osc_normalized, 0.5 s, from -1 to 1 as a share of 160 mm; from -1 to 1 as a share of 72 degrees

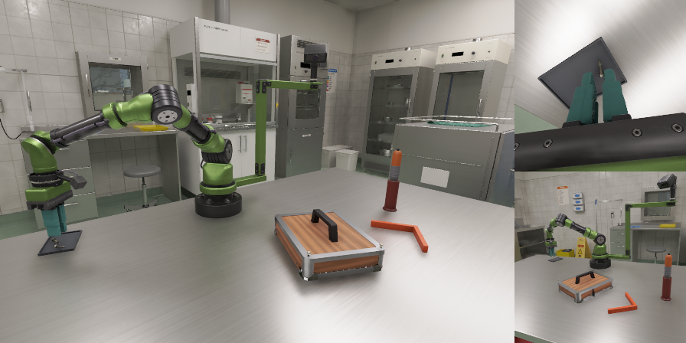R -9 -476 56, 1 0 -100, 80 -60 0, 13. Camera 826 -476 386, -76 60 -25, 62 79 1

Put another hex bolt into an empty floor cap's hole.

[-0.032, -0.031, -0.072, -0.001, 0.003, -0.014, 0.73]
